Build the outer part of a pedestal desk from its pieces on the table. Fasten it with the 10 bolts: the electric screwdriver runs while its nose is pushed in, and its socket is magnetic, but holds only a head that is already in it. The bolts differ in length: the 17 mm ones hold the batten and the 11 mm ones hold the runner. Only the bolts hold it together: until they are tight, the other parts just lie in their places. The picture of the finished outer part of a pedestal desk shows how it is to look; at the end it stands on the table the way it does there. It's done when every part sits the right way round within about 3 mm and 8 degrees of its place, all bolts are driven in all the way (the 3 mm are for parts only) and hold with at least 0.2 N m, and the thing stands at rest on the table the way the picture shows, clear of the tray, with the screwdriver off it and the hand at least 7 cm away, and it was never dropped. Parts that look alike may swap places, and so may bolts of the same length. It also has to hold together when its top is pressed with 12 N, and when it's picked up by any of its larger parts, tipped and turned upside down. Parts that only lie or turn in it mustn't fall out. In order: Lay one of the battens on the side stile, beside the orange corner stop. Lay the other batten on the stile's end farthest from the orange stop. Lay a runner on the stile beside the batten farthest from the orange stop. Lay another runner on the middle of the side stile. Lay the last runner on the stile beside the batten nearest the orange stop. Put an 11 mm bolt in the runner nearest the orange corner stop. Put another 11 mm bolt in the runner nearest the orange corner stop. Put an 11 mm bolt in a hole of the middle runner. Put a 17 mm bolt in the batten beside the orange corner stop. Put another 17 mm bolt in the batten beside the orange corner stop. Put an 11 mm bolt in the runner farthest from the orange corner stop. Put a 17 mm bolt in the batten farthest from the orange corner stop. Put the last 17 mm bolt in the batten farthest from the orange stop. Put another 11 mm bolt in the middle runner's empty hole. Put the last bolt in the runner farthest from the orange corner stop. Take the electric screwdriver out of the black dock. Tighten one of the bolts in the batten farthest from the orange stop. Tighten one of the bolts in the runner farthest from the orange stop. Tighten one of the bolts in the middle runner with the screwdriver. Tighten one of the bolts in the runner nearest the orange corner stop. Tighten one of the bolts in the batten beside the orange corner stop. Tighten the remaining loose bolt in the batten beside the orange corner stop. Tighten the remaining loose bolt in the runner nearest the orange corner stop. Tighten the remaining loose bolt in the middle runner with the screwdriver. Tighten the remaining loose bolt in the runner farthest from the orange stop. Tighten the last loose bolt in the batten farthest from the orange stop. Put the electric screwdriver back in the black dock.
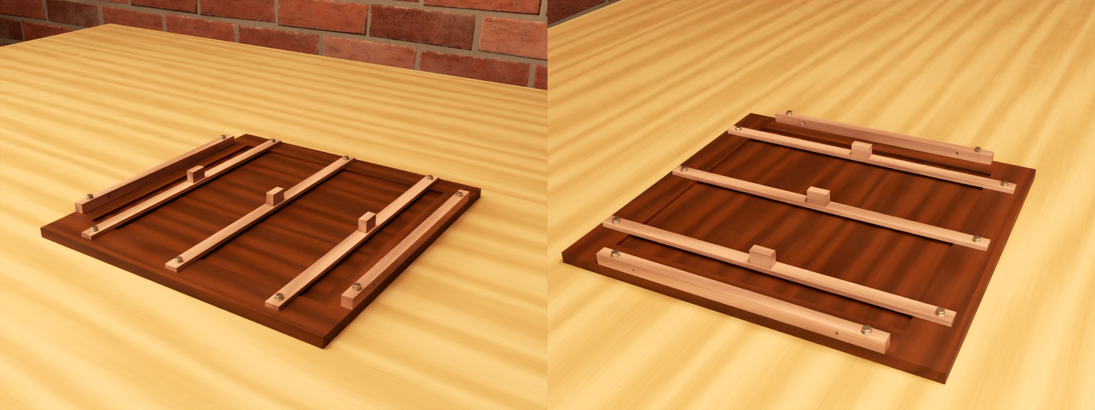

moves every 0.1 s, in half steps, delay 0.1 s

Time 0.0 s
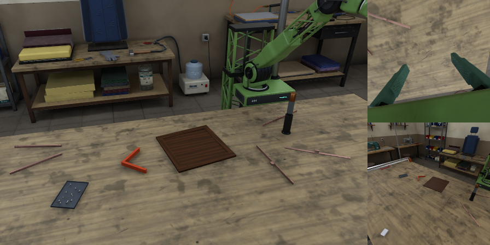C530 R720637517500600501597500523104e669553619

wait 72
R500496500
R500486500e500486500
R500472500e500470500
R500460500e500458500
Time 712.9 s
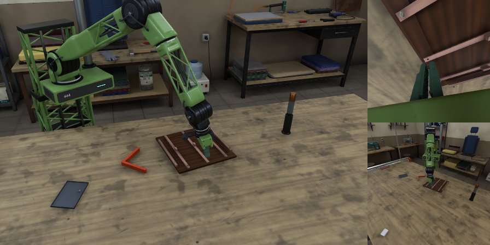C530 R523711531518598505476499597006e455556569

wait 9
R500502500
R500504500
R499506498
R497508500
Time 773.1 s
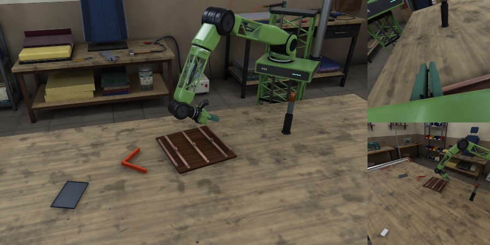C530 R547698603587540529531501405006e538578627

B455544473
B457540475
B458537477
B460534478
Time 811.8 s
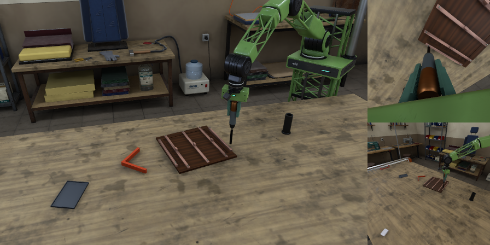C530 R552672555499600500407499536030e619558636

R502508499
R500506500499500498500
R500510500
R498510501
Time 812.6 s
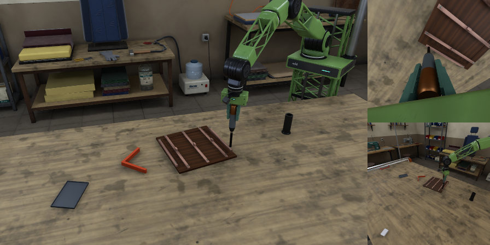C530 R552675554500600499407500536030e618561635

hold
R501508502
hold
R503510500
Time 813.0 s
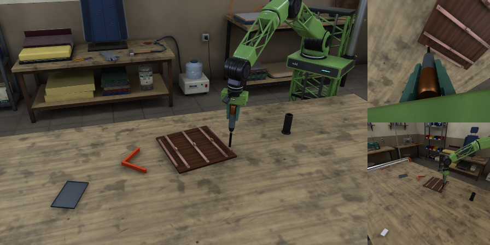C530 R552675555499600499407499537030e618561635

R502510499
hold
hold
hold
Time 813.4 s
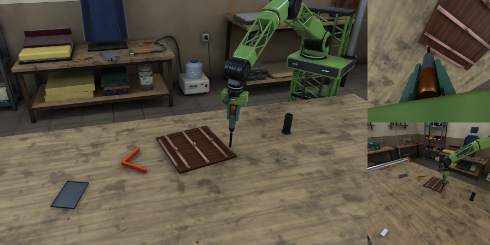C530 R552675554499600498407499536030e618561635

R503510500
hold
hold
R501510502
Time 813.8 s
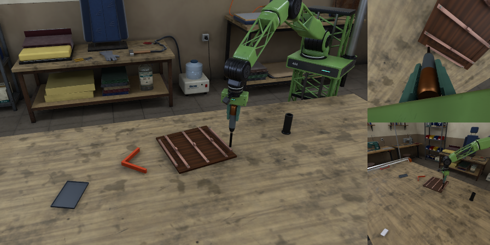C530 R552676554499600499407499536030e618561635

hold
R502510499
hold
hold
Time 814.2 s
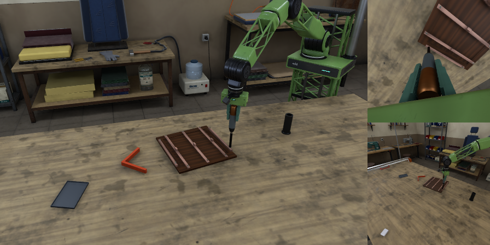C530 R552676554499600499407499536030e618561635

hold
hold
hold
R501510502
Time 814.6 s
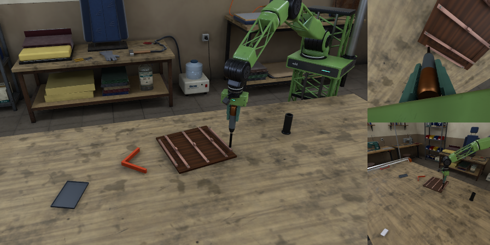C530 R552676554499600500407499536030e618562635

hold
hold
hold
hold
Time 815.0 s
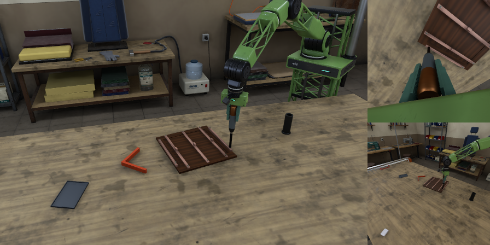C530 R552676555499600499407499536030e618561635

hold
R502510499
hold
hold
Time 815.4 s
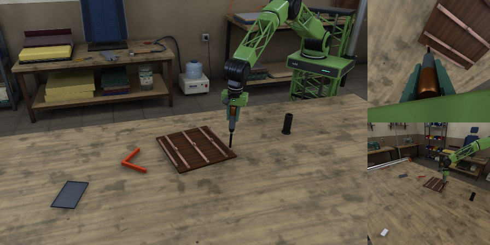C530 R552676554499600499407499536030e617562635

hold
hold
R501510502
hold
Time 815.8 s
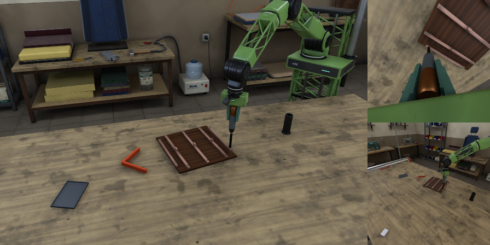C530 R552676554499600499407499536030e617562635

hold
hold
R502510499
hold
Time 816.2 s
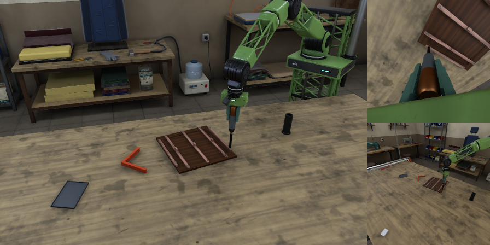C530 R552677555499600499407499536030e617562635

hold
hold
hold
R501510502
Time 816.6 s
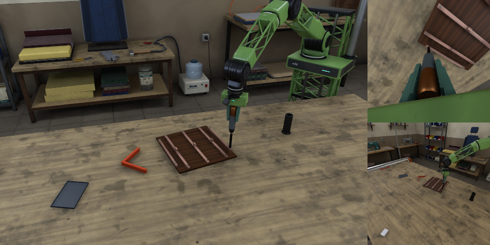C530 R552677554499600499407499536030e617562635

hold
hold
hold
hold
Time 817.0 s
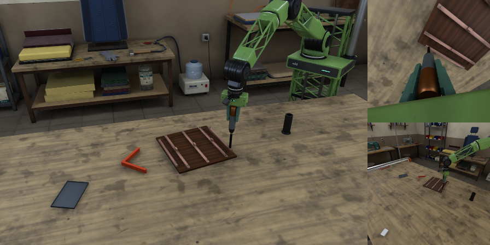C530 R552677555499600499407499536030e617562635

hold
R502510499
hold
hold
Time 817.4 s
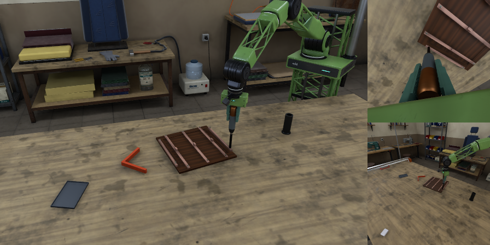C530 R552677555499600499407499536030e617562635

hold
hold
hold
hold
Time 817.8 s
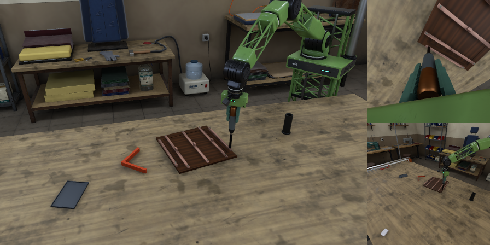C530 R552677554499600499407499536030e617562635

hold
hold
hold
R501510502
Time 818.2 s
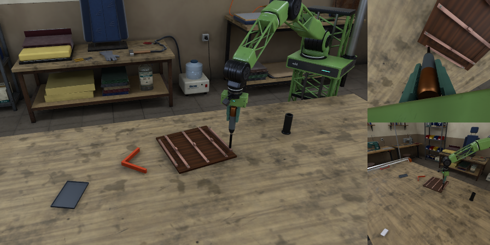C530 R552677554499600499407499536030e617562635

hold
hold
hold
hold
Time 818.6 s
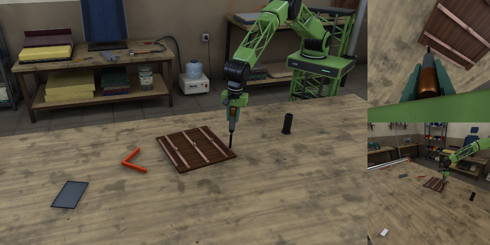C530 R552677555499600499407499536030e617562635

hold
hold
R503510500
hold
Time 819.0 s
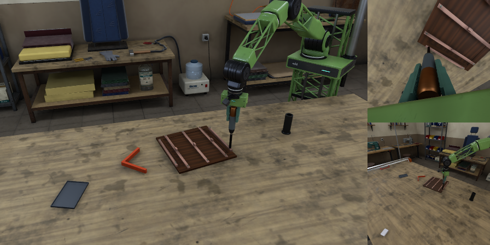C530 R552677555499600499407499536030e617562635

hold
hold
hold
hold
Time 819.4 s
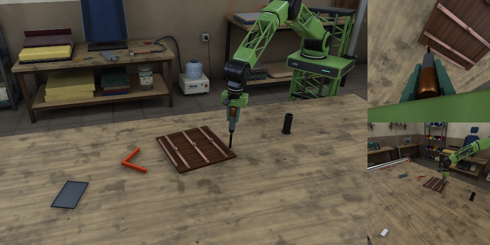C530 R552678555499600499407499536030e617562635

hold
hold
hold
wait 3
R502508499
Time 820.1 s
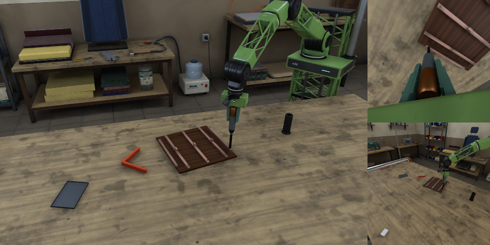C530 R552678555499600499407499536030e617562635

R500506500
R500506500500500497500
R497504503499500496500
R491504502498500491500
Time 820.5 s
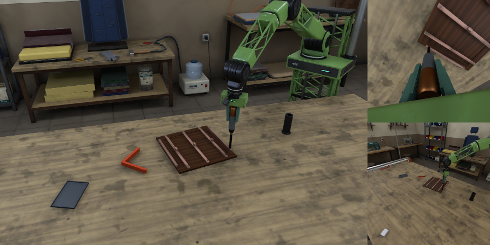C530 R552677555500600499407500536030e617562635

R486504505497500487500
R481506506497500484500
R480506507495500483500
R480508507497500484500
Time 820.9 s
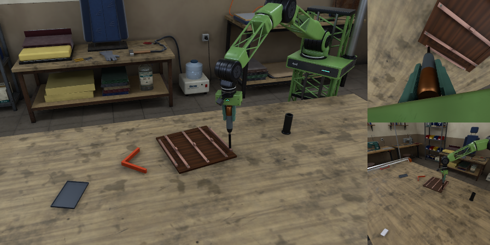C530 R548677556510599496407510536030e612566637

R480508507497500484500
R478508506495500483500
R478510506495500483500
R478512506495500483500
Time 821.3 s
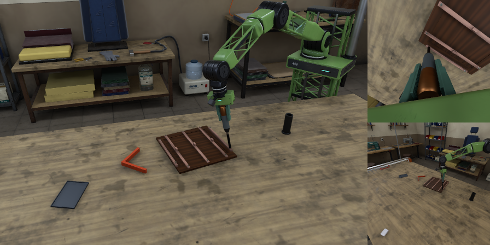C530 R544678557523597493410524535030e605574639

R480510507497500484500
R481510506495500486500
R483508505497500487500
R487500503498500491500
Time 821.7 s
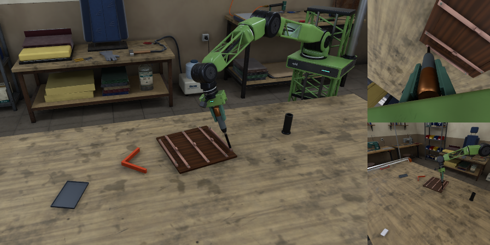C530 R540679558535593489414537534030e597584641

R491490502499500496500
R494478502
R496468501499500498500
R497470500
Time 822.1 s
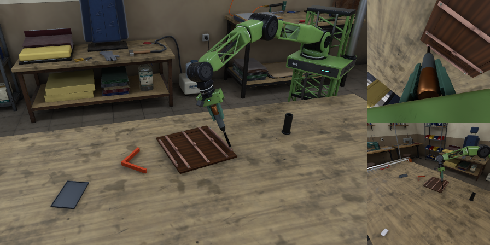C530 R538676558538592488415540534030e595588642

R500476500
R500484500
hold
hold
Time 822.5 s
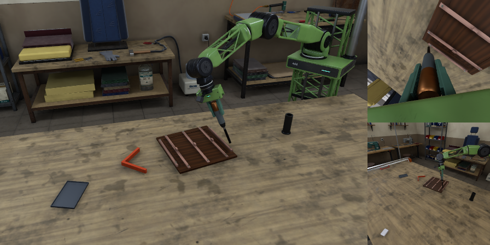C530 R538672558538592488415540534030e595587643

R501500502
hold
hold
hold
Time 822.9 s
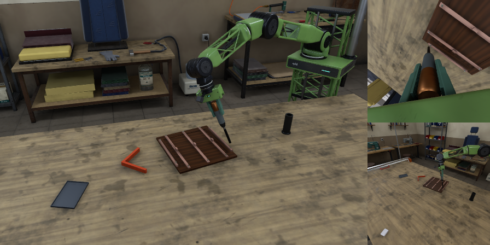C530 R538672559538592488415540534030e595586643

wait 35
R500498497
R503496492501502504500
R508496485504500510500
R516492476506500519500
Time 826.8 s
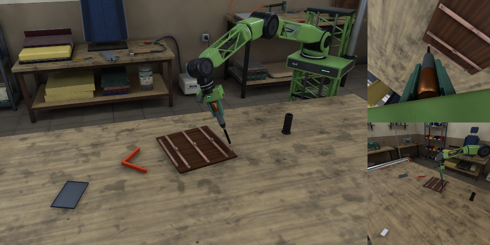C530 R538672557536592489414538535030e596586642

R519492467508500525500
R524488463509500529500
R522490462508500530500
R522490459508500530500
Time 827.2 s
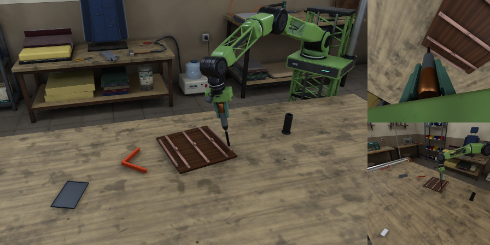C530 R542671551519598494409520536030e604580637

R519492464507500526500
R516500473506500522500
R508508482502500514500
R505508490501500507500
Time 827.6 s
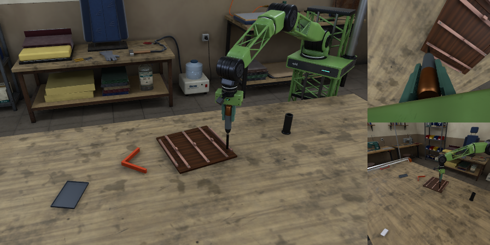C530 R546671544501600499407502536030e614575631

R502506499
hold
hold
hold
hold
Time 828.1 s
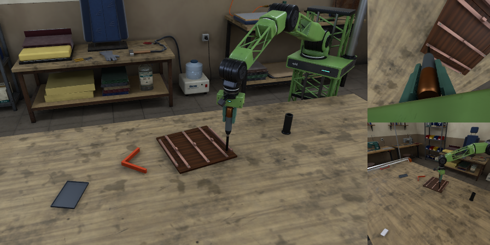C530 R546672543500600499407500537030e615575630

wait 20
R500502497
R499508490
R498514489
R499514493
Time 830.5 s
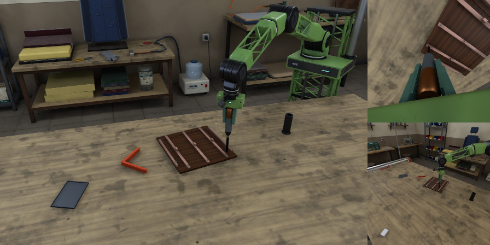C530 R546673542500600499407500537030e615576629

R499510498
R500508500
R500510500
R500510500
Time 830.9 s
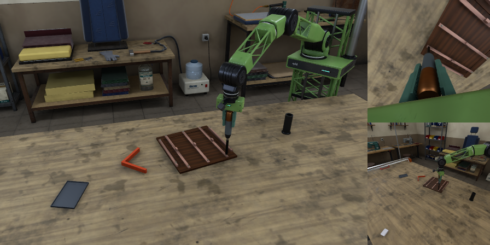C530 R546676542500600499407500537030e614579628

R500510500
R500512500
R500510500
hold
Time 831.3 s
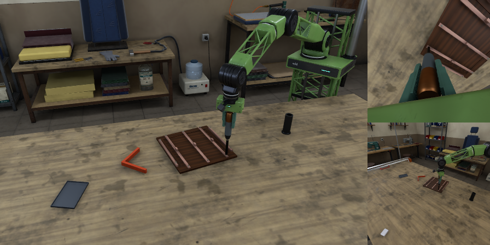C530 R546677542500600500407500537030e614580628

R502510499
hold
R500508500
R500510500
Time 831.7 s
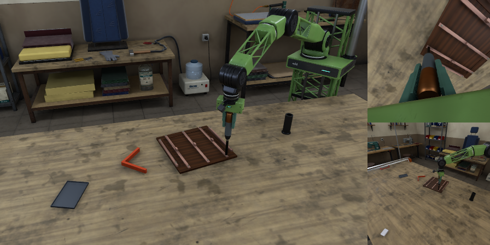C530 R546678542499600500407499537030e614580628

hold
hold
R502510499
hold
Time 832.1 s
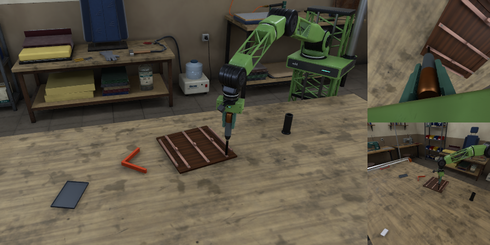C530 R546678542499600500407500537030e614580628

R502512499
hold
hold
R500510500
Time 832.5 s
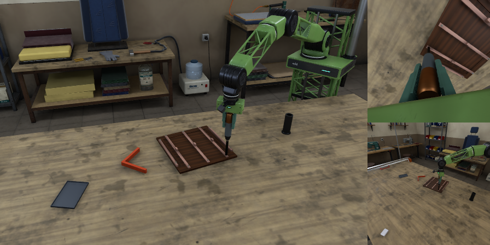C530 R546678542499600500407499536030e614580628

hold
R500512500
hold
hold
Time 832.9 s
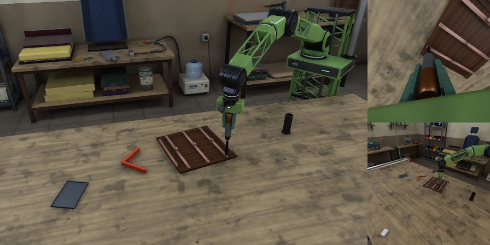C530 R546678542499600500407500536030e614580628

hold
R502512499
hold
hold
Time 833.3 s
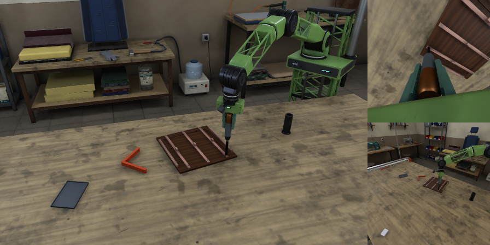C530 R546679542499600500407499537030e614580628

hold
hold
R500512500
hold
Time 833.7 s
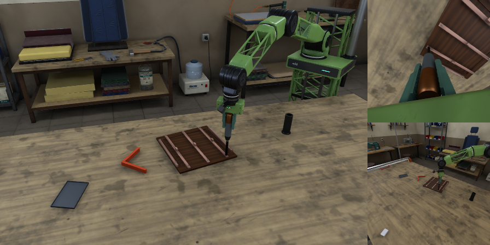C530 R546679542499600500407499536030e614580628

hold
hold
hold
hold
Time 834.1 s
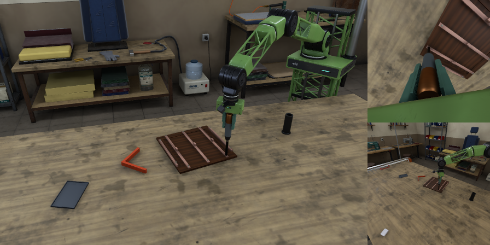C530 R546679542499600500407500537030e614580628

hold
R502512499
hold
hold
